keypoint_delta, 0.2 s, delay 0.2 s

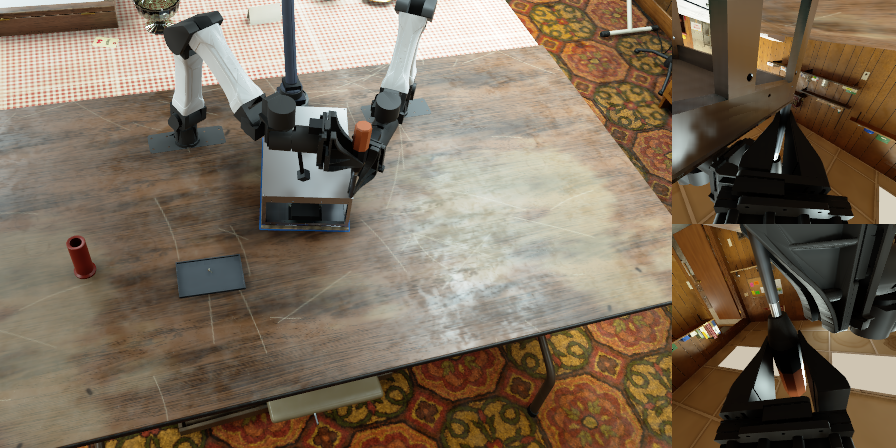R 144 1066 1044, 100 1 -2, 2 2 100, 36. L 145 1170 1046, -42 12 -90, 91 1 -42, 10. Camera 2071, 7 78 63, 100 -9 0

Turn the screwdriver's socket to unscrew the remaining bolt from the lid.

R500500500500500510500500490 L500499500513497492486497505
